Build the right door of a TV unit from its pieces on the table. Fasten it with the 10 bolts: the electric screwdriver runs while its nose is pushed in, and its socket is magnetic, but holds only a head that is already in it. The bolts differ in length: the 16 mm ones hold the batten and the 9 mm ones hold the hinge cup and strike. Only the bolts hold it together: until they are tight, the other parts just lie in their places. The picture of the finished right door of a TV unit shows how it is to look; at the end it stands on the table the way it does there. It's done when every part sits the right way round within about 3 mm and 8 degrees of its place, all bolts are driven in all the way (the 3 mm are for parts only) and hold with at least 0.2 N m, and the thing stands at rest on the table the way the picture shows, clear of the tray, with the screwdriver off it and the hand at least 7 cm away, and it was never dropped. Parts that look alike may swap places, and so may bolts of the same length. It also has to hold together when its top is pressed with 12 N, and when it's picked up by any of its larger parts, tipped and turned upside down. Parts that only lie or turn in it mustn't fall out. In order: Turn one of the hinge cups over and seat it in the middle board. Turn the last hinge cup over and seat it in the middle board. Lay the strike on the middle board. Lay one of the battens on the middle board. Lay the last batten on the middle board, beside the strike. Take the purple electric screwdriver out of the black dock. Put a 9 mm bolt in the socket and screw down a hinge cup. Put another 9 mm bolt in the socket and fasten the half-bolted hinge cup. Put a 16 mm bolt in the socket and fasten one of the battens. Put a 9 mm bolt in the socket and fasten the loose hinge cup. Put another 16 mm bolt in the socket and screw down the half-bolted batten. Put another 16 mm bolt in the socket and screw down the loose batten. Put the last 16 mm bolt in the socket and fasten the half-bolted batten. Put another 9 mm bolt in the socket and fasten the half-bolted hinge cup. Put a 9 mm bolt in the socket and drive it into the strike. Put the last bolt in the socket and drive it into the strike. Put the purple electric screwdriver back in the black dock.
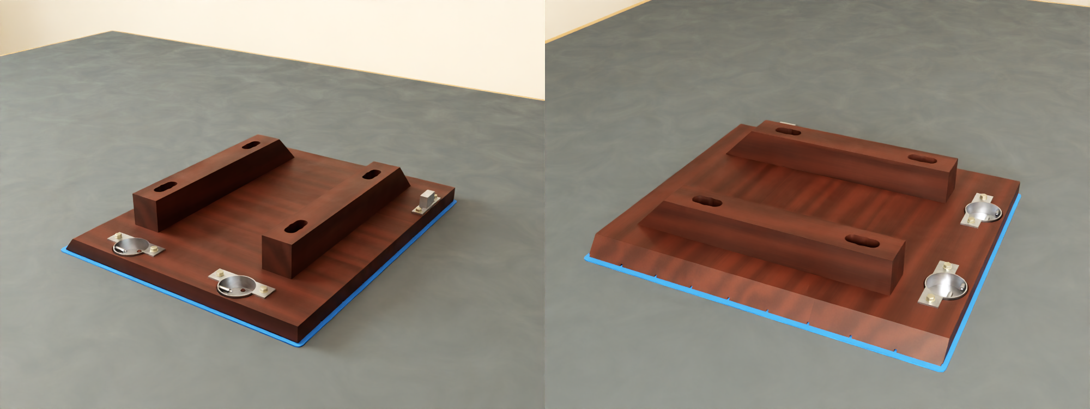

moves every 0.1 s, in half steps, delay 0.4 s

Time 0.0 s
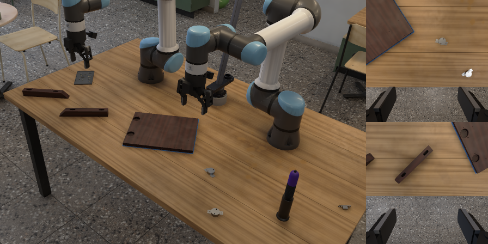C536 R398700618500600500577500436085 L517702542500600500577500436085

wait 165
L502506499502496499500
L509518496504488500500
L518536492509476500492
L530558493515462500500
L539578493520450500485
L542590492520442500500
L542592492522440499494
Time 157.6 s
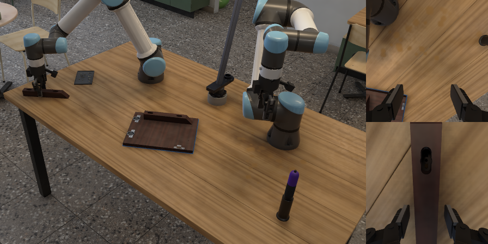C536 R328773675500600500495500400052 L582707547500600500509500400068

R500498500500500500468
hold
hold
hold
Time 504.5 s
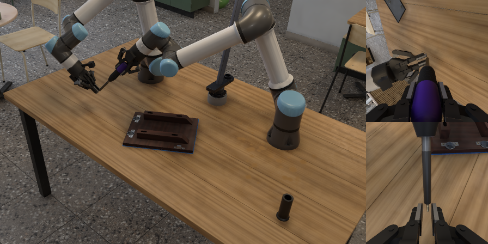C536 R403753654564576489483500402013 L435722649433574510563563454031

R482510504 L504494500
R477508508502504499500 L511488495502500499500
R477504517506514499500 L518482487500498496500
R479500525511528499500 L528478470499494489500
R477500537514542498500 L539476447501490482500
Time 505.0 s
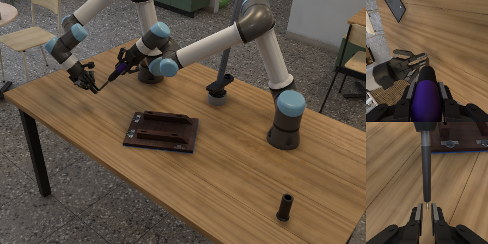C536 R403754654564576489483500402013 L435722649433574510563563454031

R479502545519552498500 L545478425502488475500
R482506548521556497500 L546480413501486469500
R483506550522558499500 L545482407501486464500
R484508551523560498500 L545482402501484464500
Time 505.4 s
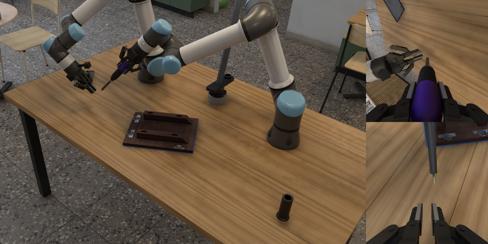C536 R398755657563576485472505404013 L438719645436576508566560456031

R484508551523562498503 L547484401501484464500
R485510553523560498503 L546484404499484465500
R484510556525560497495 L548482403499484465500
R481512555523560498500 L549484409501484464500
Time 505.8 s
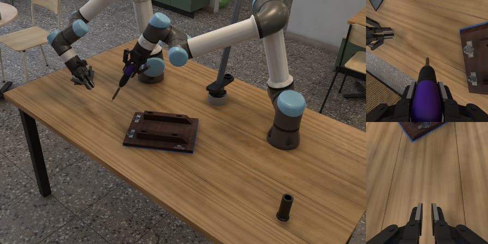C536 R393756668556578471436518425013 L448715627454589504582544464031

R479512556523562498500 L543492416500486467500
R482512557525560497505 L533506432499488474500
R483512558525560497500 L523522454501492482500
R483514558525562497500 L512534474499496489500
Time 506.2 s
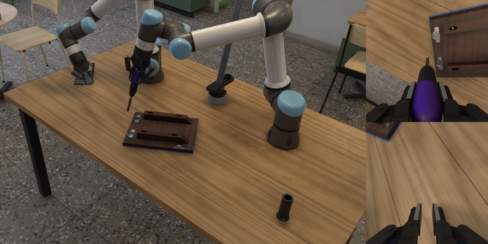C536 R390758679542582462411530466016 L458712606477597500594522474031

R482514557523560498500 L503536492
R480512558523560498500 L501528497499500498500
R480510558525560497500 L500516500
R482510557525560497500
